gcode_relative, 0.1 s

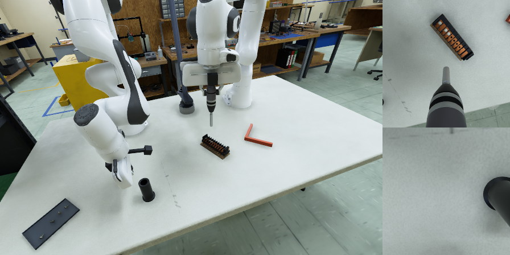R 490 -366 861, -12 15 -98, 99 0 -12, 10. L 438 -15 1080, 0 0 -100, 29 96 0, 35. Camera 993 -254 1360, -78 21 -59, 31 95 -7

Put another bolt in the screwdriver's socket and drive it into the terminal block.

T1 G91 G1 X4.0 Y-22.9 Z-2.6 A-1.8 B-1.1 C-1.5 S10.0
T2 G91 G1 X5.9 Y-2.2 Z5.6 A-0.1 B0.0 C0.6 S0.4
